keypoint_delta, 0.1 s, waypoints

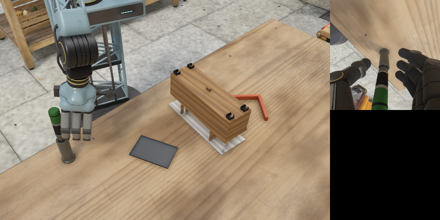R -273 717 653, -19 98 -3, 11 -1 -99, 59, tips 0 -45 175, 30 38 178, 0 38 178, -30 38 178. Base. Camera 1638, 0 71 71, 100 0 0

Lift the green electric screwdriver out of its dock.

R486506501503500486501500513t500511499i500493499m500494499r500494499 B500500500
